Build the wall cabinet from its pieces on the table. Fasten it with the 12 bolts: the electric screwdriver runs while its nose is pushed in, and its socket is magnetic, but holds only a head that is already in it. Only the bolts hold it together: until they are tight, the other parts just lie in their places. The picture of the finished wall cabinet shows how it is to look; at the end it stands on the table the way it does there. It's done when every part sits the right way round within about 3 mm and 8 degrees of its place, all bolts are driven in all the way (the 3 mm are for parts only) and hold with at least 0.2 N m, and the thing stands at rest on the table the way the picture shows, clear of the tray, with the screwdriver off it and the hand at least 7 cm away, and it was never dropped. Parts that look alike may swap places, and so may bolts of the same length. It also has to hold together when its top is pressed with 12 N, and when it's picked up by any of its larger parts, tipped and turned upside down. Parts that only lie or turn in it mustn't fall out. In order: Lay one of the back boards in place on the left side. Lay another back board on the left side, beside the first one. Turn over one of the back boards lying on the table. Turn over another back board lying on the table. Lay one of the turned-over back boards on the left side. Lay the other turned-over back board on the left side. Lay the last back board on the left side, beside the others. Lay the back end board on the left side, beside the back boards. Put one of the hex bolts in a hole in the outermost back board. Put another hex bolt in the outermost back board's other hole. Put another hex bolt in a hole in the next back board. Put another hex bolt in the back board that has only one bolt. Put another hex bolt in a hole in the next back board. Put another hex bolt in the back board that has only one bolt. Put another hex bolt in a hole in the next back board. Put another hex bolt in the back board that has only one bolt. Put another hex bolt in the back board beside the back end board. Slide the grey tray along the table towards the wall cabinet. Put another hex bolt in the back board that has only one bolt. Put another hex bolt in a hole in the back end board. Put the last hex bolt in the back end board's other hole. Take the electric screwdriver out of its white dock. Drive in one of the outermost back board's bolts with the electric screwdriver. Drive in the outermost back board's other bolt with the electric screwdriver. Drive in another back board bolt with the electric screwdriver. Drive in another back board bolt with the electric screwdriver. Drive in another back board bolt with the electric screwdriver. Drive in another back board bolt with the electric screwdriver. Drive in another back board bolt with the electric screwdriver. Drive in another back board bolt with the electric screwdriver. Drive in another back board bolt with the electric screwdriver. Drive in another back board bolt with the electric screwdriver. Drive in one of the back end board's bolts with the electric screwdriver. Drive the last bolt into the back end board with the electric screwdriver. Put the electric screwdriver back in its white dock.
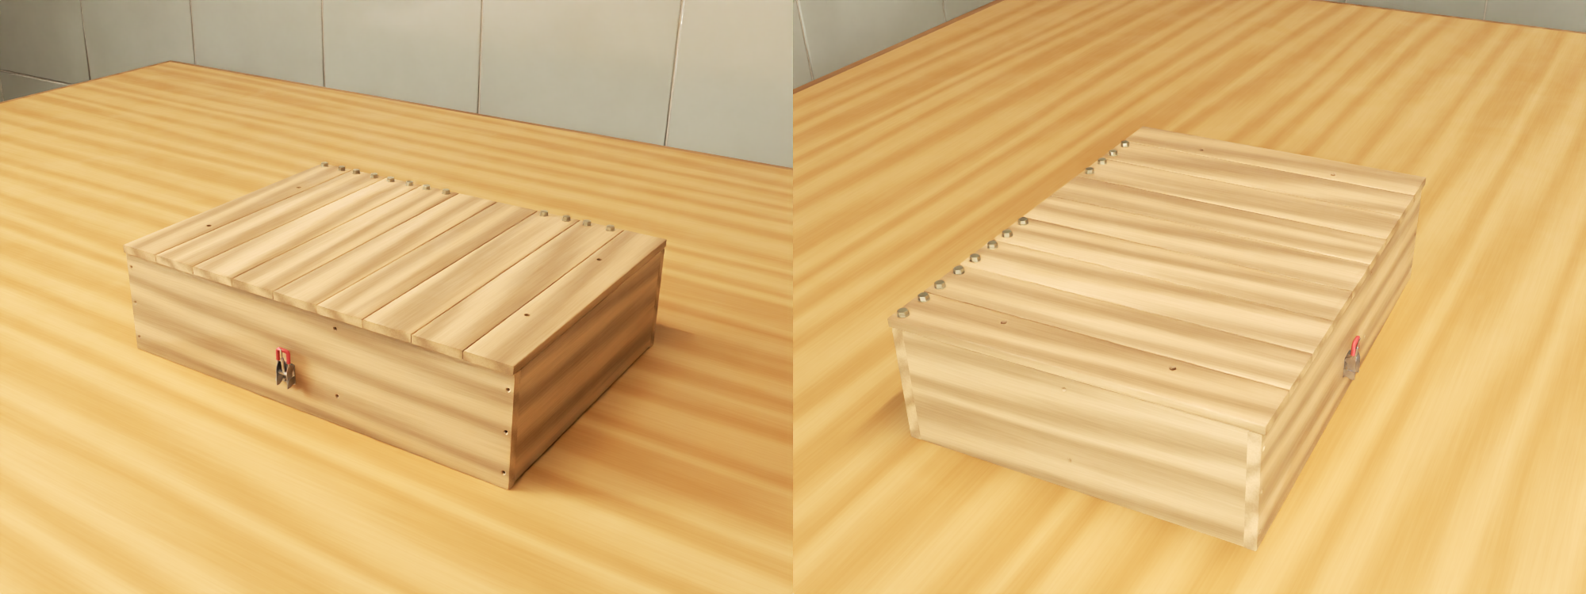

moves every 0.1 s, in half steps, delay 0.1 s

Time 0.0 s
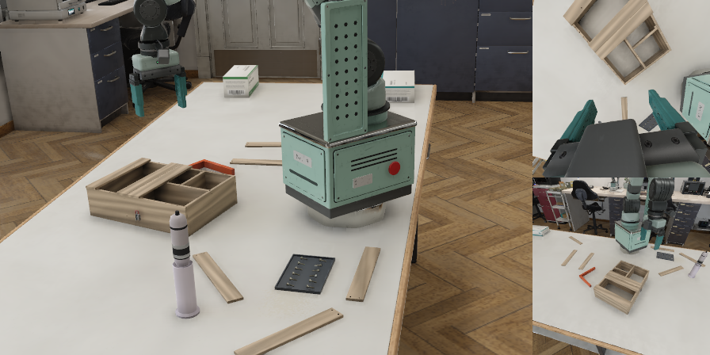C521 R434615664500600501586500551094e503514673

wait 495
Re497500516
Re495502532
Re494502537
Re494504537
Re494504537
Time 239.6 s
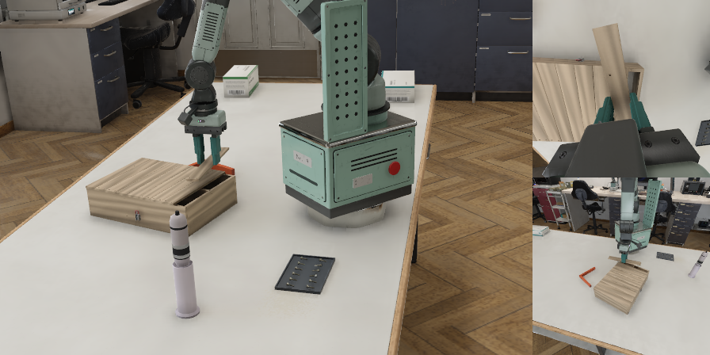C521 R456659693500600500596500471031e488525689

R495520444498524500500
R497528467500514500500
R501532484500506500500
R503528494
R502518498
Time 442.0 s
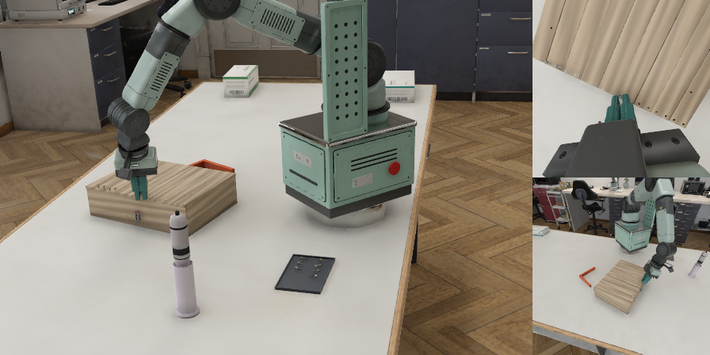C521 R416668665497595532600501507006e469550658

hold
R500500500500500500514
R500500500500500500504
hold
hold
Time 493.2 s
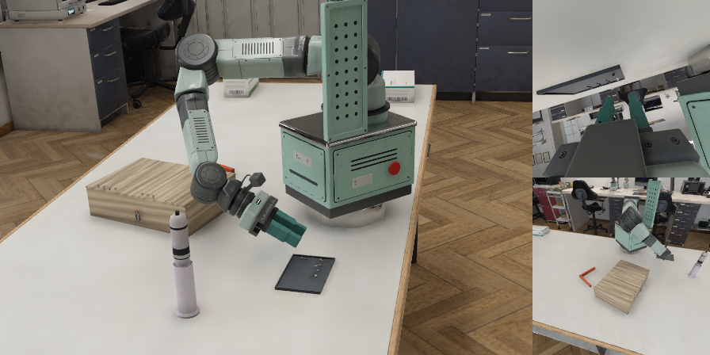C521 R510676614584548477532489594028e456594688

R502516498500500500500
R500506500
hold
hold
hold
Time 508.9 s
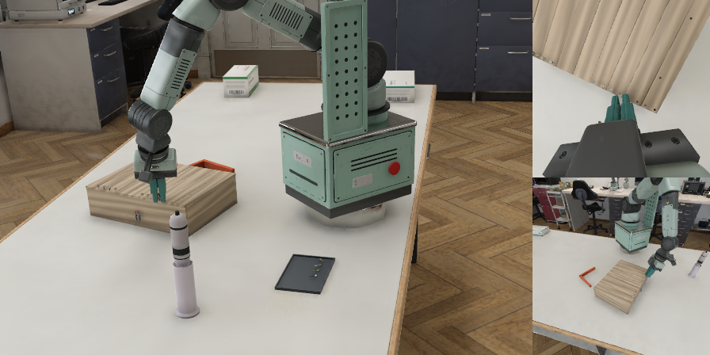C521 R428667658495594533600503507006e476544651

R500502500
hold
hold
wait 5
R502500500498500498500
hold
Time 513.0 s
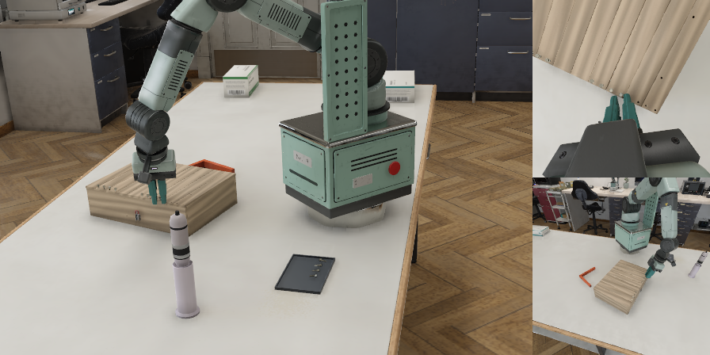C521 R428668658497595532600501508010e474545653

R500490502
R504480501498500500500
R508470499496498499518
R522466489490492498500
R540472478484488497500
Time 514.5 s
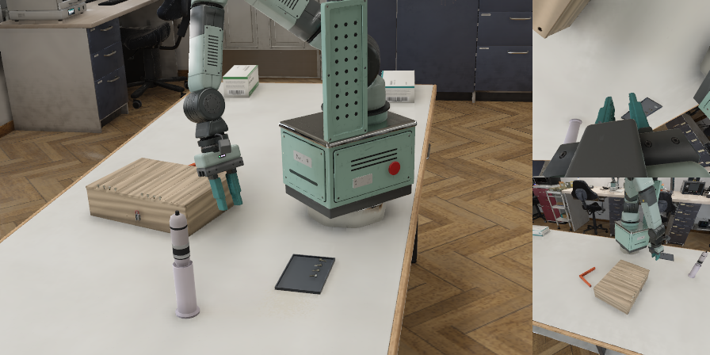C521 R471665635520595477585495552028e475537685

R592520456470472471500e450594559
R595520453471472469500
R596520449473470467500
R594518449475470466500
R595518451476470464500
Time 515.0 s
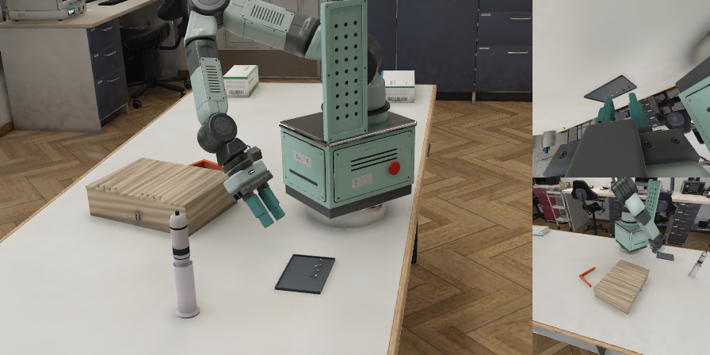C521 R498670622555575463564491576028e463561697

R588518456480472464500e470630487
R578522460483476467500
R560526465488480474500
R540528476493486483500
R527526484496492489500
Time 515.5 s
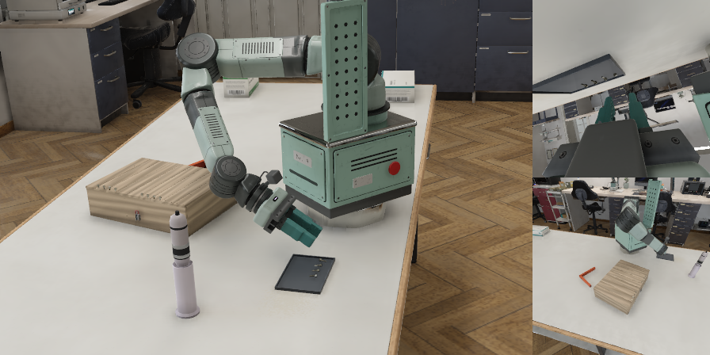C521 R518676611581550469542489590028e456592692

R513522494497496495500
R504516501
R500510502500500500500
hold
hold
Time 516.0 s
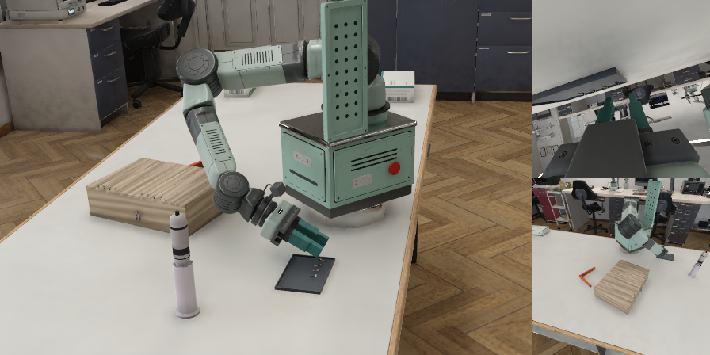C521 R521680610583547470539489591028e456601689

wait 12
R500500500500500500485
R500504500
R498508500
R500512500
R500516500
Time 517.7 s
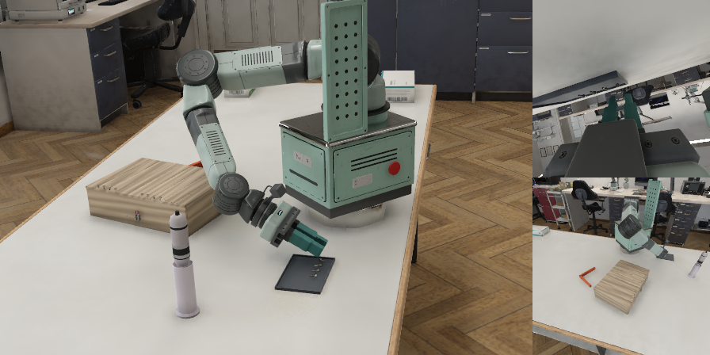C521 R521681610583547470539489591013e456601688

R500518500
R500516500
R502512500
R500508500
hold
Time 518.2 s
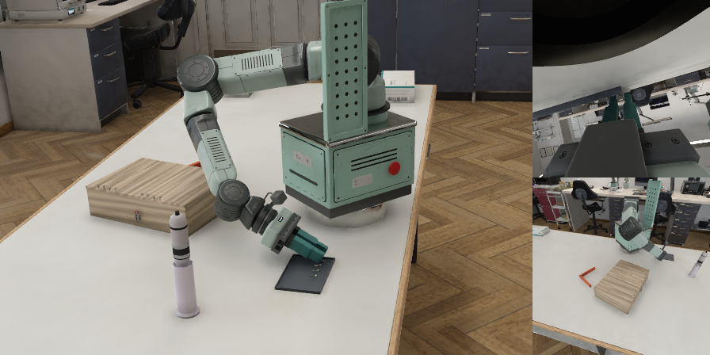C521 R521685610583547470539489591013e456604688

R500502500
hold
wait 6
R500500500502500502500
hold
R500500502
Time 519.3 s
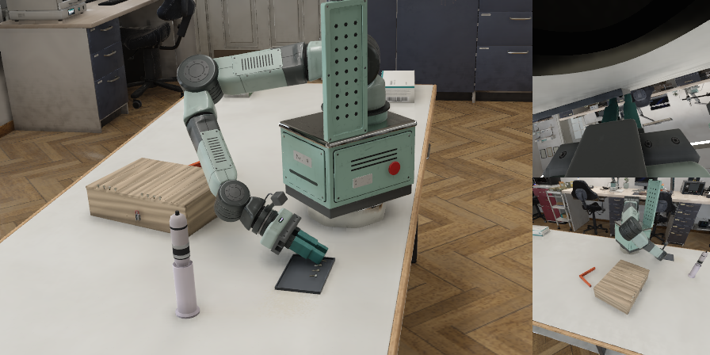C521 R521685610583548470540489591013e456604687

R500500502500500502500
hold
hold
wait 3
R500500500500500500487
hold
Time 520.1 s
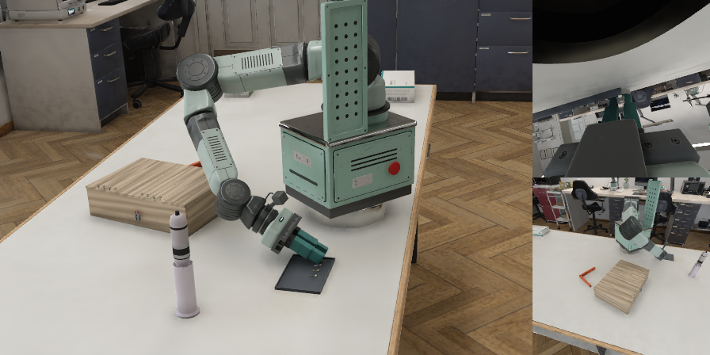C521 R521685610582549470540489591013e456603687

hold
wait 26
R500498500
R500496500
R500490502
R497486504
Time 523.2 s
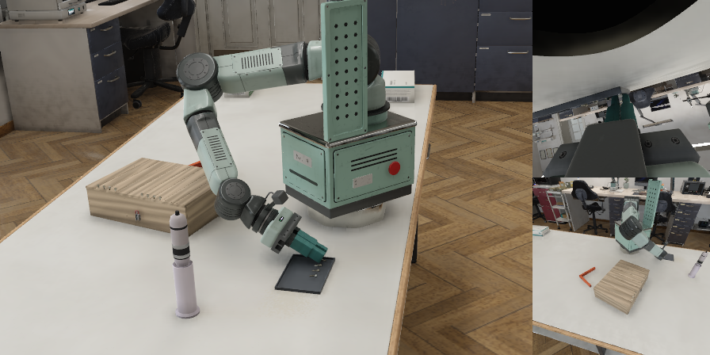C521 R521685610582549470540489591006e456603687

R489480508503504505500
R475474514506510511500
R456472523509516520500
R436474532512522526500e510400536
R420472542517526531500
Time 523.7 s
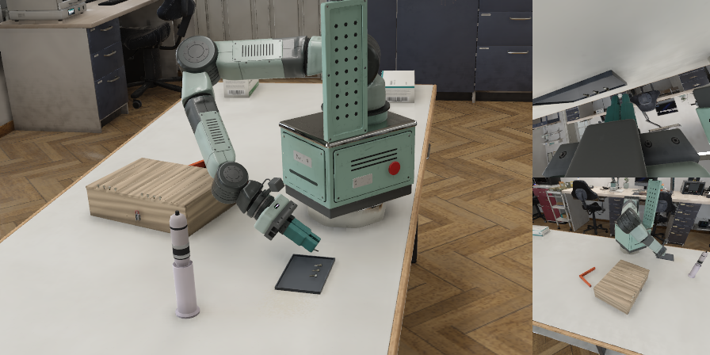C521 R516679613576556467547489588006e456591691

R411472546521528534500
R407472548523528534500
R407474549525530534500
R409478548527530531500
R407478548529530531500
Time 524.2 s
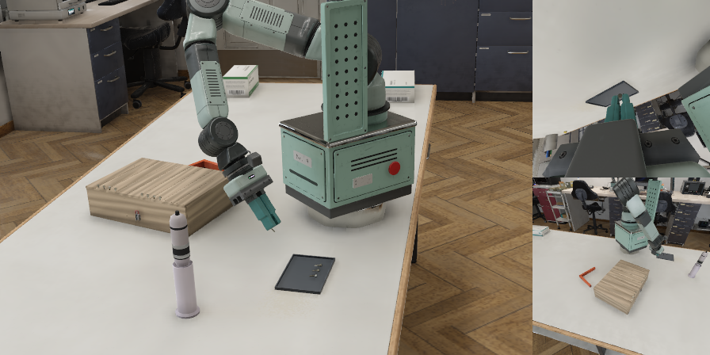C521 R493672625545582464570492571006e464558694

R411480546532528528500e548414445
R412480544532528526500
R412480544533526524500
R411478546535528522500
R409478550537530520500
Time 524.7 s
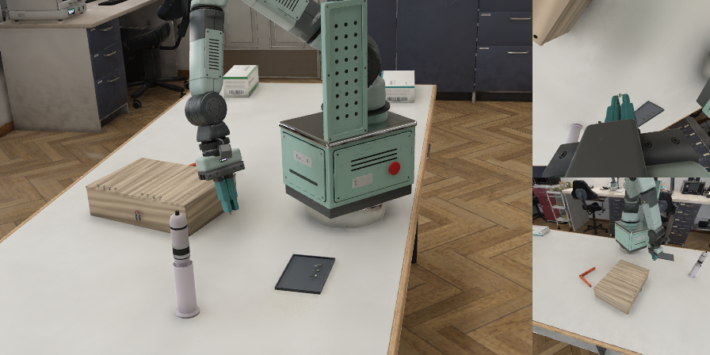C521 R471667636518596479586495550006e476536680

R406480551539530521500
R405480549542530517500
R408478542540528515500
R415482537538526512500
R430488533533522509500
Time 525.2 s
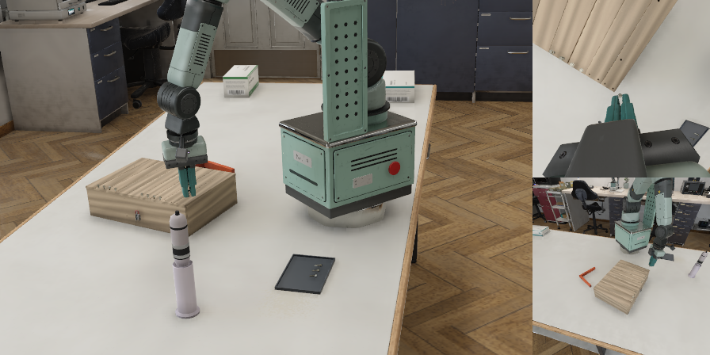C521 R444661650499599514598498521006e483532659

R447498526526516504500e485532465
R465506517518510503500
R482510509510506502500
R493508503
R498506502
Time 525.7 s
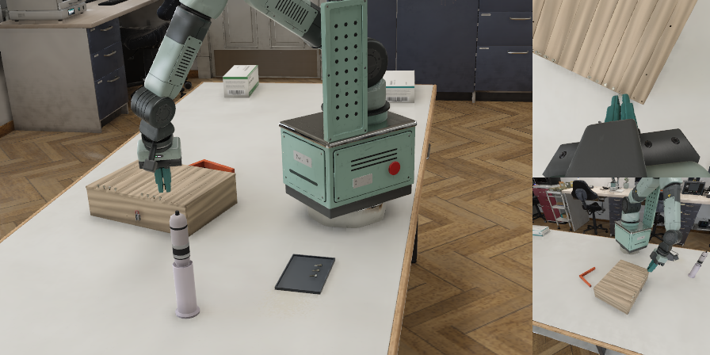C521 R432660656497594534600500507006e480539650

hold
R500502500
hold
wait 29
R500504500
R500510500
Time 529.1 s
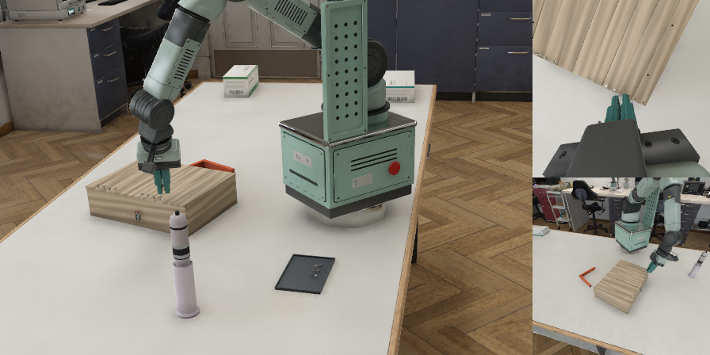C521 R431661656497594534600500507006e479540650

R500518500
R500520498
R500518498
R498514500
R500510500
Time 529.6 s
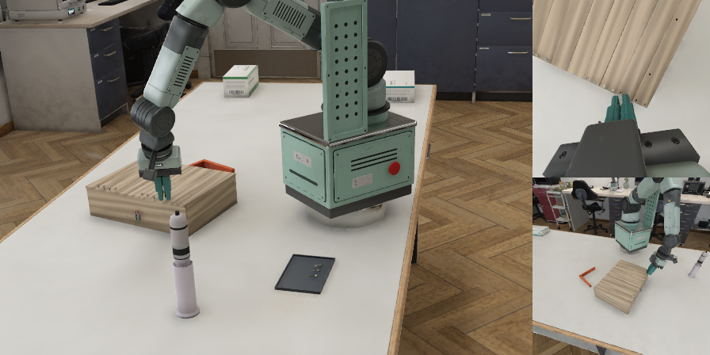C521 R431665656497594534600500507006e478542649

hold
hold
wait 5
R498502502501500504500
R498504502503500507500
hold
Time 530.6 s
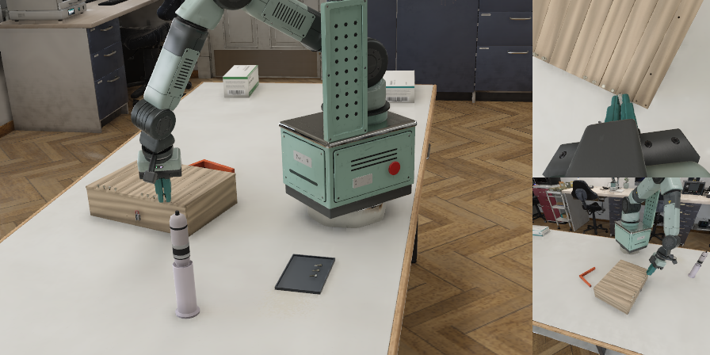C521 R431666656496594534600501507006e478543648

hold
hold
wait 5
R502500500498500498500
R502500500497500495500
hold
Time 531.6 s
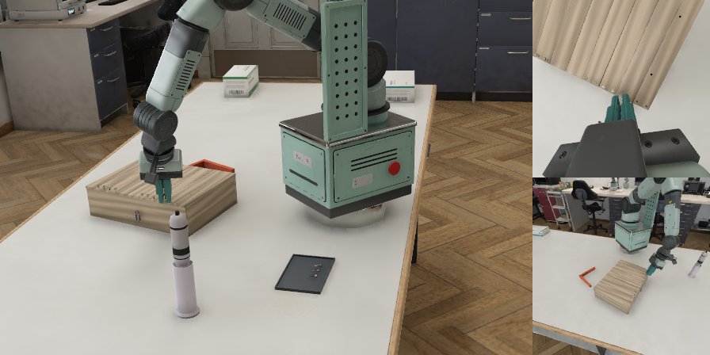C521 R431666656496594534600502507006e478543647

hold
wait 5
R500500500500500502500
R500500498497500504500
R500502498
R500504500
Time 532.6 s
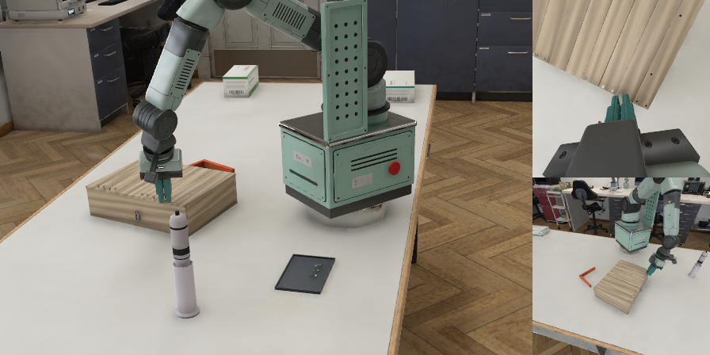C521 R431666656495594533600503507006e478543648

R500506500
hold
R500506500
R500508500
R500500500
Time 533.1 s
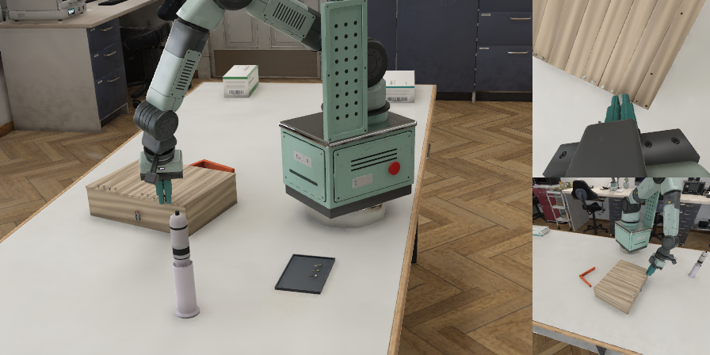C521 R431667656495594533600503507006e478543648

hold
hold
hold
hold
hold
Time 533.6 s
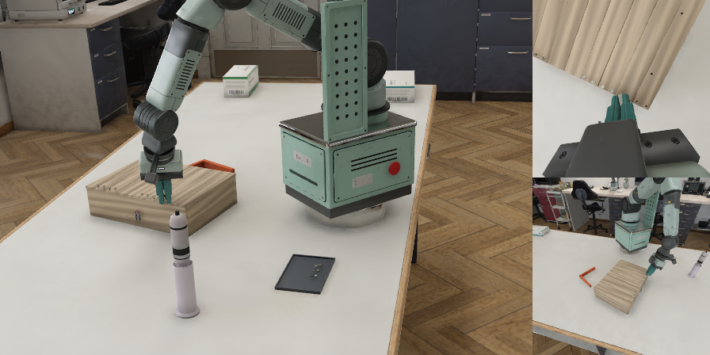C521 R431667656495594533600503507006e478543648

hold
hold
hold
R500498500
R500496500
R500496500
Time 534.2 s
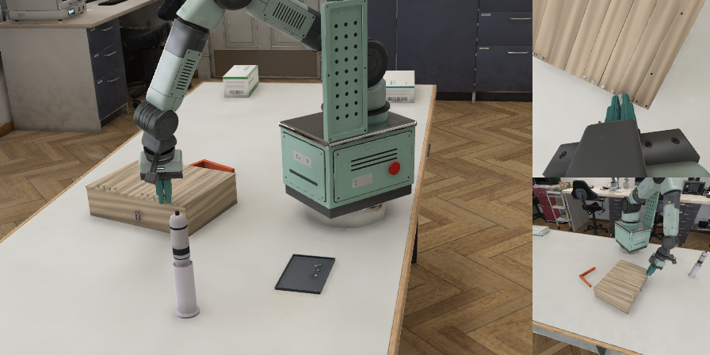C521 R431667656495594533600503507006e478543648

hold
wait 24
R500500500502500498500
R498500500505500497500
R498500500503500496500
hold
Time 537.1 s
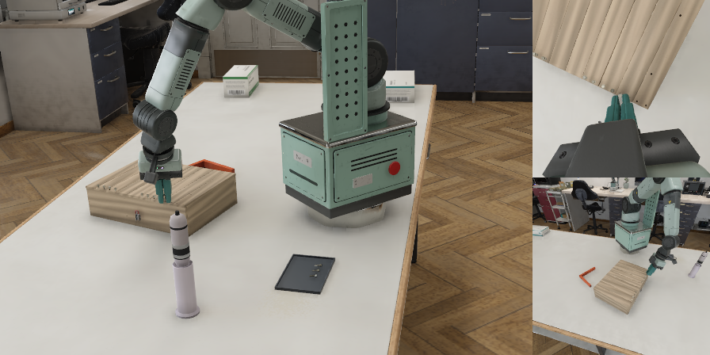C521 R431666656496594534600502507006e478544647

R500500502500500498500
hold
hold
hold
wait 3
R500500498500500502500
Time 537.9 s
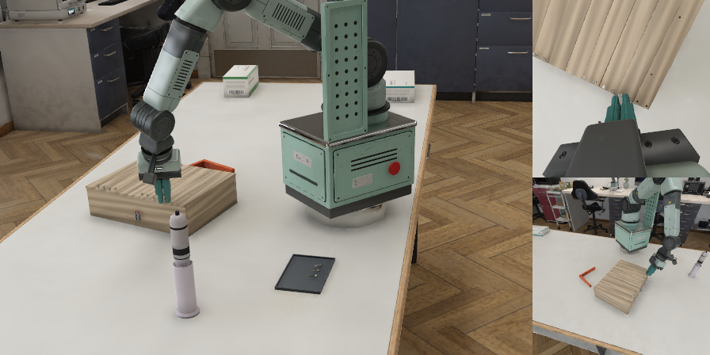C521 R431667656497594534600500507006e477544648

R502502498498500502500
R502504500
R502506500
R500506500
R500506500
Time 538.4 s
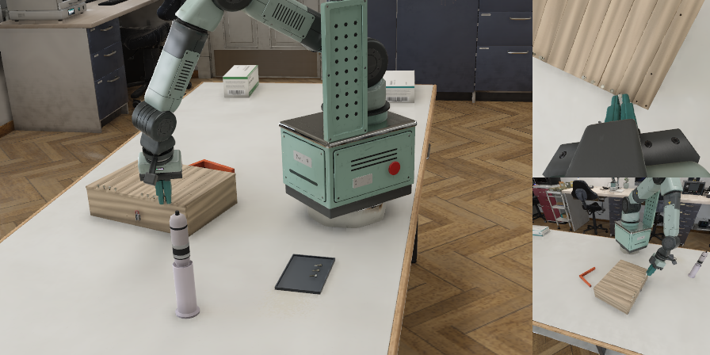C521 R431667656497594534600501507006e477544648

hold
R500500500500500500500
hold
hold
hold
hold
